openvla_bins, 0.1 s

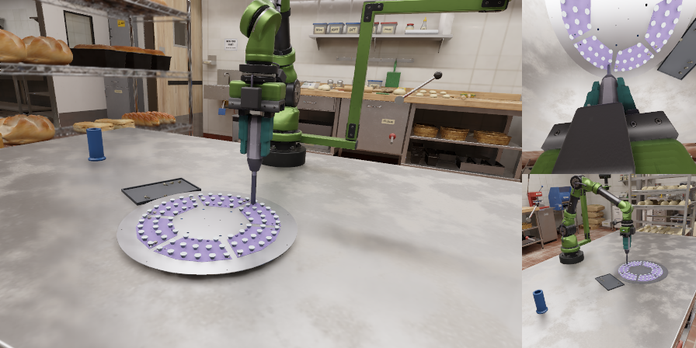R -11 -50 597, -5 95 31, -95 -14 27, 30. Camera 263, 5 -95 -30

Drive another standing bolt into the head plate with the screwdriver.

128 128 128 128 128 128 1
